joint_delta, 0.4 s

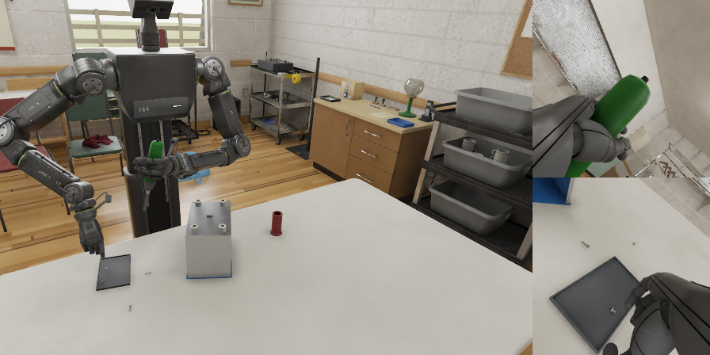R joints -21 59 -30 114 10 -41 62, 308 -290 53, -13 10 -99, 99 -4 -13, 29, tips 13 10 92, 13 67 92, 5 36 62, -8 34 56, -18 32 50. L joints 22 15 -67 105 79 22 38, 399 -163 386, -1 -94 35, -99 -4 -15, 0, tips 14 -45 102, 17 -65 105, 4 -38 104, -10 -50 102, -23 -50 91. Torso joints 858. Base. Camera 1340 -369 791, -74 51 -44, 54 84 5

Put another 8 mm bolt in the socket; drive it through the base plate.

R566499442334606783458478t501514498i501485500m500500500r500500500l500500500 L498500503502504496493500t499474485i500508500m501512493r500500500l501501500 B500500500
